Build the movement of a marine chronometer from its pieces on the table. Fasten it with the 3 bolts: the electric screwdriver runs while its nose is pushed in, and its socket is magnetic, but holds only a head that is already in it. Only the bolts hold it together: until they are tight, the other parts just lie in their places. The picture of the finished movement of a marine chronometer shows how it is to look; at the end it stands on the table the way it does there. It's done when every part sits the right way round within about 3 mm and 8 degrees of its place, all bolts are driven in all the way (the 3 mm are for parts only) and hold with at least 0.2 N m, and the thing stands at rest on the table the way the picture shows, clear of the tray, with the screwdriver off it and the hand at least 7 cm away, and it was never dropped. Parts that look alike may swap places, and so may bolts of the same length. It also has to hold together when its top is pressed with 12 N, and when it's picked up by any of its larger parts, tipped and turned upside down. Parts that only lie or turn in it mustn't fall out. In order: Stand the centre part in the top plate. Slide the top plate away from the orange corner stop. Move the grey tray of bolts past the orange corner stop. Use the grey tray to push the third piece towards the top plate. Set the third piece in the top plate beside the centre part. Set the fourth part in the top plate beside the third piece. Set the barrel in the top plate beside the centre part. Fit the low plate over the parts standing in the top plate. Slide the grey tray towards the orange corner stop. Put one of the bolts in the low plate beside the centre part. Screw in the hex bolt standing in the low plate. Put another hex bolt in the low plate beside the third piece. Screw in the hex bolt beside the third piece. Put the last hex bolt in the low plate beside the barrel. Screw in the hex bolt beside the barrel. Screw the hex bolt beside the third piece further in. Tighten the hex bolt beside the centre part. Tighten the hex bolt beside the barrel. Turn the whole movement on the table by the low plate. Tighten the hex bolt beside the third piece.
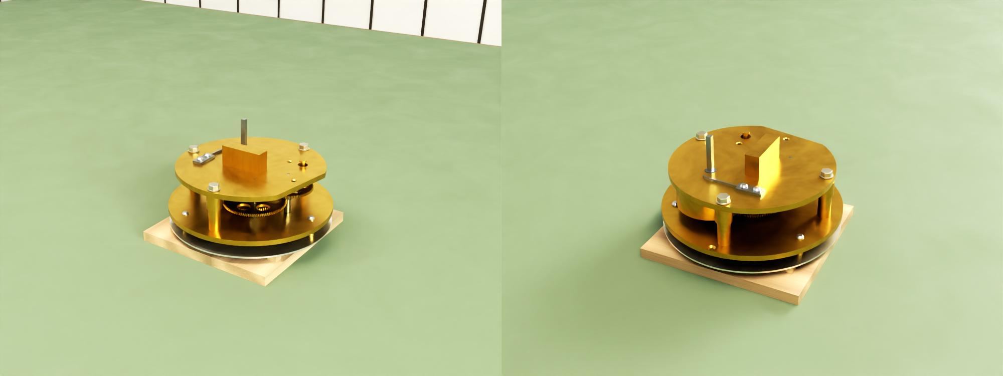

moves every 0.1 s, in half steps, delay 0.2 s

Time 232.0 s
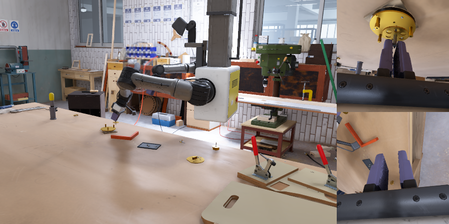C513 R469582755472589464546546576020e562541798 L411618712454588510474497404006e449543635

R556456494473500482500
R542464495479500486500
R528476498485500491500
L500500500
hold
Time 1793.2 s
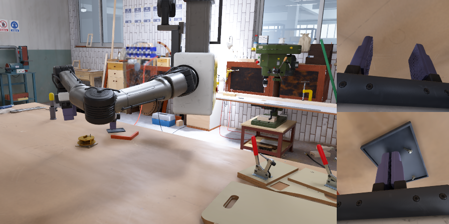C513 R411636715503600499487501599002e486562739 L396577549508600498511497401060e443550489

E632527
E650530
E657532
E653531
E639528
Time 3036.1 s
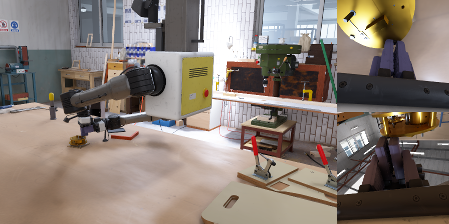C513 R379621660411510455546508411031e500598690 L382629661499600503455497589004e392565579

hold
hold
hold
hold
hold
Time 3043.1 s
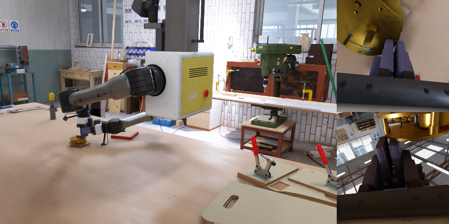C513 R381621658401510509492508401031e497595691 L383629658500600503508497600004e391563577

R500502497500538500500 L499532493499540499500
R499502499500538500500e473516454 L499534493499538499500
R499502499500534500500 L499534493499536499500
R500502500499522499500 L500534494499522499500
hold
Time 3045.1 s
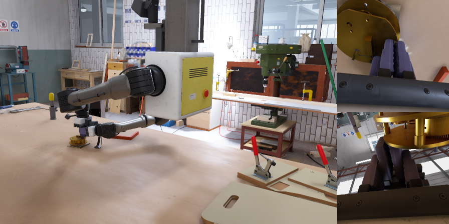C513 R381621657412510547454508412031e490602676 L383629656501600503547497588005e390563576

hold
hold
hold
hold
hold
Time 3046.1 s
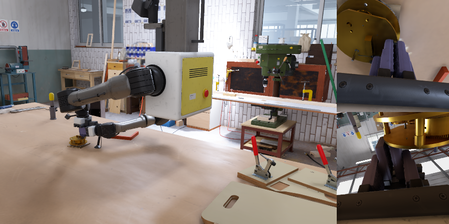C513 R381621657412510547454508412031e490602676 L383629656501600503547497588005e390563576

hold
hold
hold
hold
hold
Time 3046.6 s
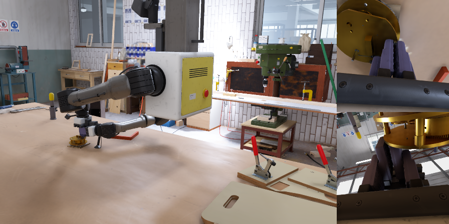C513 R381621657412510547454508412031e490602676 L383629656501600503547497588005e390563576

hold
R503502500500500500515
hold
hold
hold
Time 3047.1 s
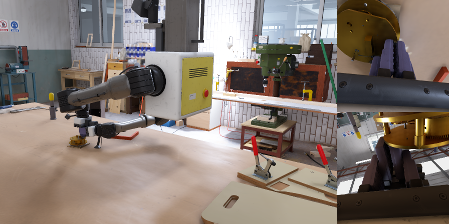C513 R381621657412510547454508412032e490602676 L383629656501600503547497588005e390563576

hold
hold
R509498497
R522494491
R533492486 L502532496
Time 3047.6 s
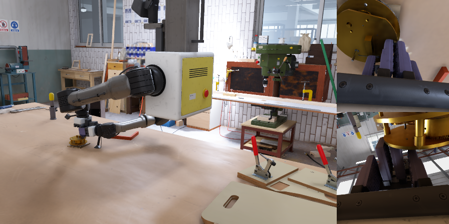C513 R381621657412510547454508412046e490602676 L383629656501600503547497588005e390563576

R539490480 L502530496
R539490480e517506509 L502528496
R540488479 L503526497
R530488485 L501524499
R517498492500500500500 L501520499
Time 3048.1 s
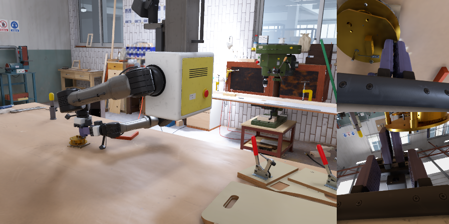C513 R388619653412511547454508412046e494604678 L383629656501600503547497588005e390563576

L501518499
L501516499
L501514499
R501502501 L501510499
L501508499
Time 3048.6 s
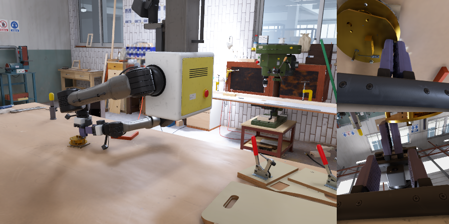C513 R392618651412511547454508412046e496605679 L383629656501600503547497588005e390563576

L500506500e501496504
L500504500
L500502500
L500500500499500499515
L500500500499500499504
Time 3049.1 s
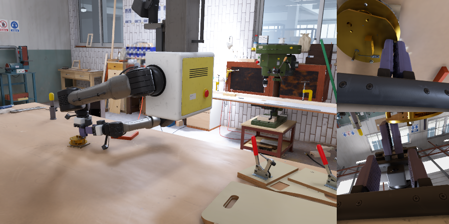C513 R393618651412511547454508412046e496605679 L383629656502600503547497588005e390562576

L500496500499502499509
L500492500
L500488500500500500500
L501486499
L500484500
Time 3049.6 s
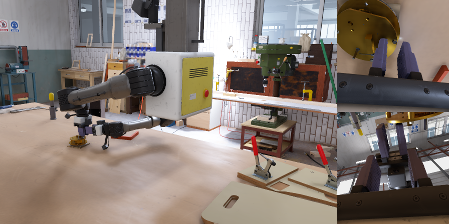C513 R392618651412511547454508412046e496605679 L383628656502600502548497588017e390562576

L500484500
L499486501
L499488501
L500490500
L500494500
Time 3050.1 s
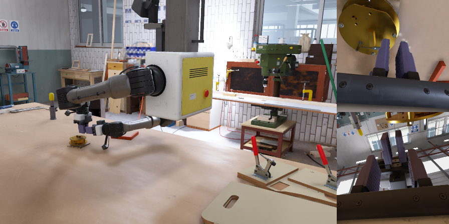C513 R393618651412511547454508412046e496605679 L383624656502600502547497588014e389560576

hold
hold
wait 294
L500500500500500500505
R511496503500498497500 L500500500500496500500
R532492508500496494500 L500500503500488500500
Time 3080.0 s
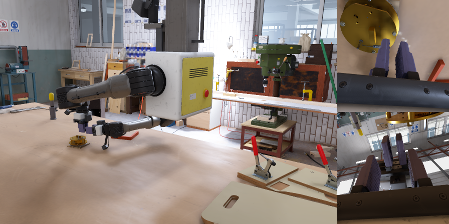C513 R393618651412511547454508412046e496605679 L383623656502600502547497588014e389559576

R558486512499494493500e542494543 L501500504500478500500
R579482514498490489500 L503500506501470499497
R590480517499488487500 L501500504501466499500
R593482520499488487500e571480562 L498498504500464500500
R593482520499488487500 L498498504500462500507
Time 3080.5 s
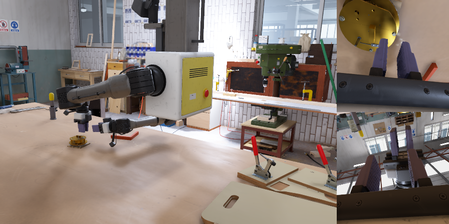C513 R401615653411515544457509410046e504603687 L383623657502600502537497593019e389559576

R593478520499488487500 L498498504500462500500
R594478522498484486500e580460559 L500500503500462500500
R593480523498480486500 L500500503500464500500e501496504
R570482517498480489500e554428561 L498498504500470500500
R541488508497484491500e508412558 L498498504500478500500
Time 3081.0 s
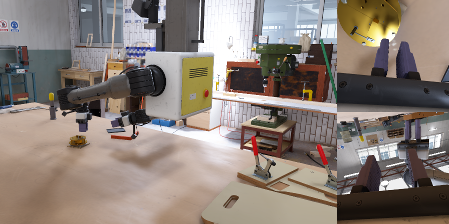C513 R428609659409528531471513405046e524596703 L382622658501600504500496600016e390560577

R519496509499488493500e478402556 L497500503500484500500
R511498503497488494500e456388549 L497498500500488500500
R513498502497488494500e438370542 L501498501500488500500
R518496513500488492500e441358533 L500500503500486500500
R519498526500482489500e482376528 L498500504500478500500
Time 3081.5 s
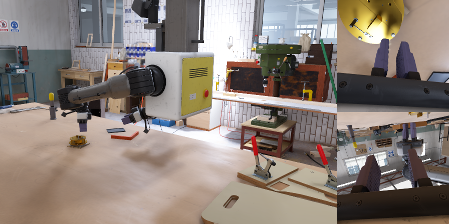C513 R439607662408535517486513402046e527573717 L381622659500600504480496598016e390560577

R520498528498474486500e518396522 L500500503500470500500
R516498523495468486500 L501500501500464500500
R511498520495466488500e545440513 L500500503500462500500
R505500520495464491500 L497500503500462500500
R502498520495464494500 L498498504500464500500
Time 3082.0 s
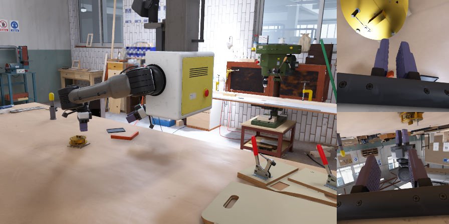C513 R444606667410544499507511401046e525544724 L381622661499600504458496591016e390560578

R501500518494464497500 L500500503500464500500
R499498517493464501500 L500500503500462500500
R497498517491466503500e534512501 L500500503500464500500
R492500515493466504500 L498498504500466500500
R484502515491464505500 L498498504500472500500
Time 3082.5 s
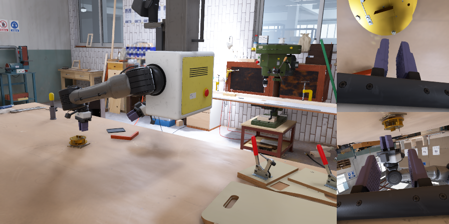C513 R444606672417546468539506408046e536538726 L380622662498600504430496571016e391561579

R478504518491466508500e534594490 L500498503500478500500
R470508517488468511500 L500500500500488500500
R458510517487470512500e488600478 L500500500
R436508510487472515500e457598472
R415512506490476515500e431598464 L499500501500500500500
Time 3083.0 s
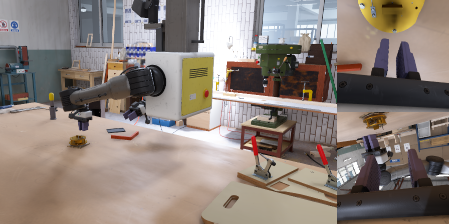C513 R438607676429538441565502424046e543556724 L379622662497600503415496553016e391562579

R407518502491482514500
R404520499491486511500e405570454
R404518499493486510500e400562446
R402518498493488510500
R402518498491490511500e389536434
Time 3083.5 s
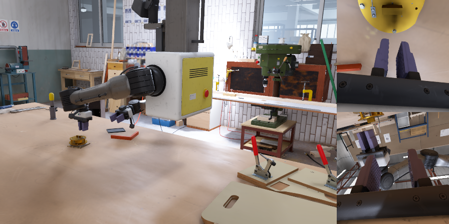C513 R417611678440524424579504439046e525579714 L379622662497600503415496553016e392562580

R407520500494490511500
R424518497494492508500
R439510496496494507500
R463506499e445498458
hold
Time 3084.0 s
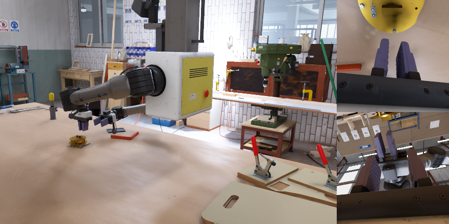C513 R393617678447513416585507447046e496587697 L379622662497600503415496553016e392562580

hold
hold
hold
hold
hold
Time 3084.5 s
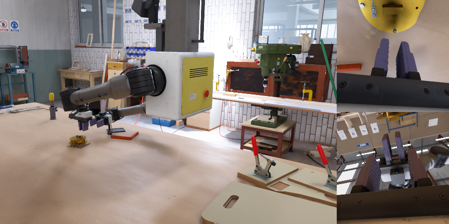C513 R389618677448511416585508448046e489587692 L379622662497600503415496553016e392562580

hold
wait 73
L500500500500500500497
L500506500500498500500
L500512500
L500516500499498499497
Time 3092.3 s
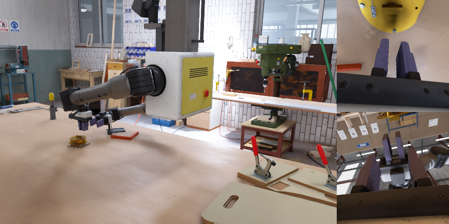C513 R388618677447511416585508448046e489587692 L379622662497600503415496553016e392562580

L500516500
L500516500500498500500
L500516500500498500500
L501516499
L501514499500498500500
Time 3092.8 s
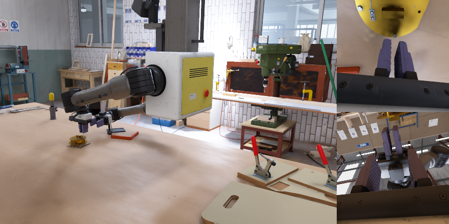C513 R388618678447511416585508448046e489587692 L379625662498600503414497552010e393564580

L500508500
L500504500
L500504500
L500504500500500500497
L500502500500500500507
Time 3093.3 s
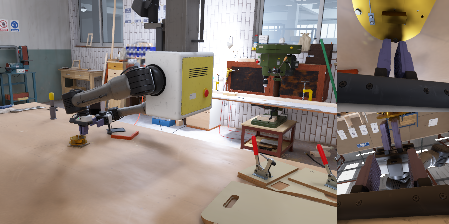C513 R388618677447511416585508448046e489587692 L379628662498600503414497550010e393565581

hold
hold
L499500499500500500507
L500500500500500500507
L500500500500500500507
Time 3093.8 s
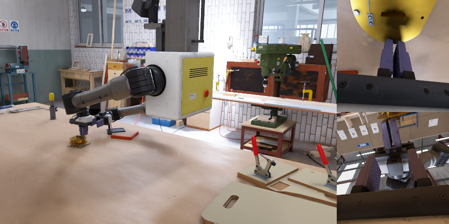C513 R388618677447511416585508448046e489587692 L379629662498600503414497550005e394566581

L500500500500500500507
hold
hold
hold
hold
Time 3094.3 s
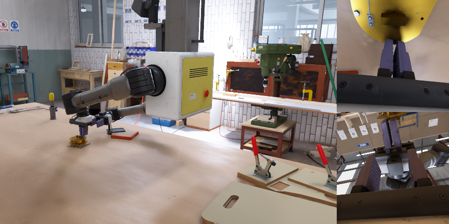C513 R388618677447511416585508448046e489587692 L379629662498600503414497550005e393566581

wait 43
R495502491499498501500 L500500500500500500490
R487506480 L500504500
R478510468500496500500 L500506500e501496504
R474512464500496500500 L500508500
R476510465 L500510500
R480510470500498500500 L500512500
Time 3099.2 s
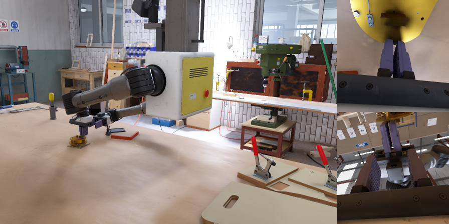C513 R386619674449511415586508450046e485587689 L379629662498600503414497550005e394565581

R485506478 L500514500
R488502481 L500518500
R491500484
R492500486
R491500487
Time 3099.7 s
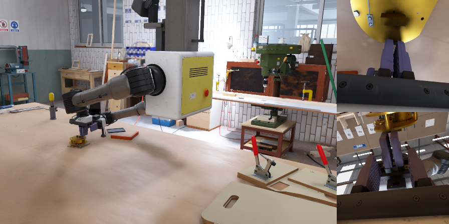C513 R381621666450510414587508451046e479586682 L379629662498600502414497550005e394565581

R489500485
R491498484
R492500486
R493500490
R497500494
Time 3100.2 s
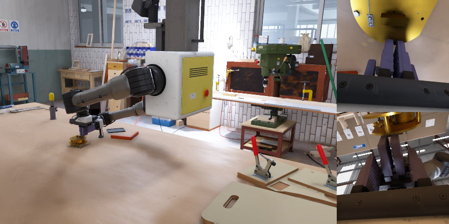C513 R378621662450510414587508451046e476586679 L379629662498600502414497550005e394565581

hold
hold
hold
hold
hold
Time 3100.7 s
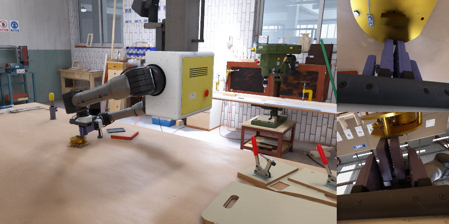C513 R377621660450510414587508451046e476586678 L379629662498600502414497550005e394565581

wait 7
L501518499
hold
hold
hold
hold
hold
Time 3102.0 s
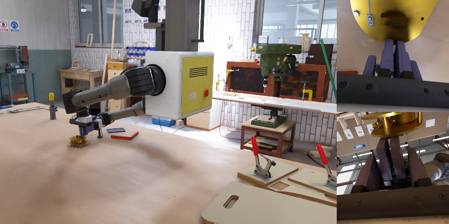C513 R377621660450510414587508451046e476586678 L379629662498600502414497550005e394565581

hold
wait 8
L501520499
L501522499
L501524499
L501526499
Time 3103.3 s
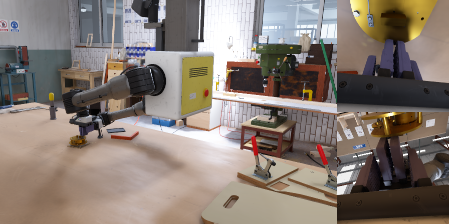C513 R377621660450510414587508451046e476586678 L379629662498600502414497550005e394565581

L500530500
L500532500
L499534499
hold
hold
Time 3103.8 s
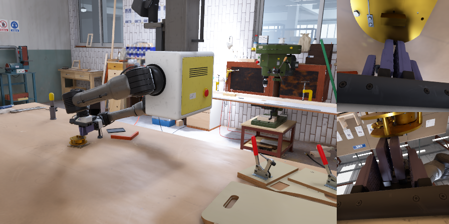C513 R377621660450510414587508451046e476586678 L379629662498600501414497550005e394565582

hold
hold
hold
hold
hold
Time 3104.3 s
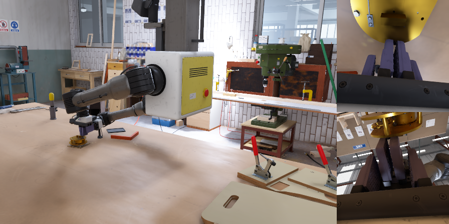C513 R377621660450510414587508451046e476586678 L379629662498600501414497550005e394565582

hold
hold
hold
hold
hold
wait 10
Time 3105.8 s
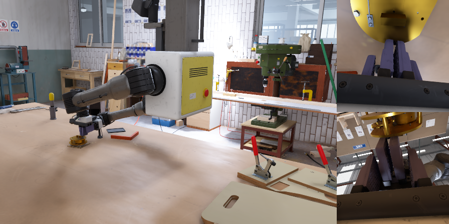C513 R377621660450510414587508451046e476586678 L379629662498600501414497550005e394565582

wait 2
R500500500500500500460
R500500500500500500460
R501500501500500500460
hold
R501502501500500500461
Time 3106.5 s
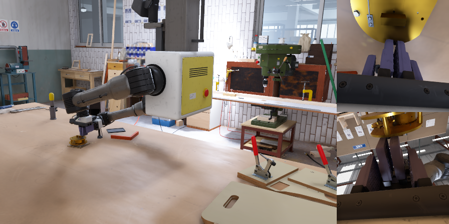C513 R377621660450510414587508451044e475586678 L379629662498600502414497550005e394565582

hold
hold
hold
hold
hold
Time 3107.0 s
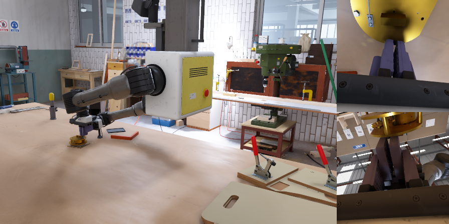C513 R377621660450510414587508451031e475585678 L379629662498600501413497550004e394565582

hold
hold
hold
hold
hold
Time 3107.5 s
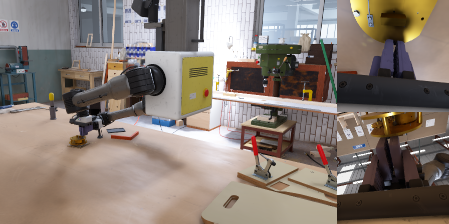C513 R377621660450510414587508451031e475585678 L379629662498600501413497550004e394565582

hold
hold
hold
hold
hold
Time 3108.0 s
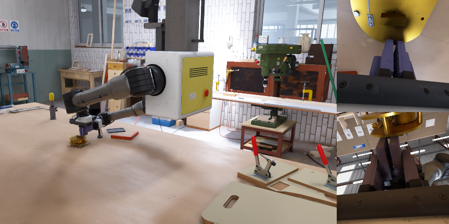C513 R377621660451510414587508451031e475585678 L379629662498600501413497550004e394565582

hold
hold
hold
hold
hold
